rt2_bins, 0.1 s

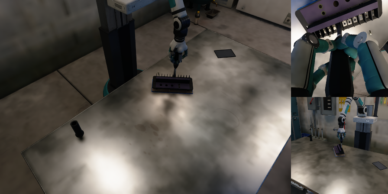R 584 -96 201, 0 1 -100, -81 58 0, 28, tips 0 -19 143, 13 -15 141, 20 -2 137, 9 25 139, -24 14 140. Base. Camera 1103 -917 973, -45 47 -76, 73 69 -1

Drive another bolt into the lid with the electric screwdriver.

0 128 128 128 128 128 128 188 128 123 129 134 127 130 128 138 131 120 131 130 123 121 130 128 128 128
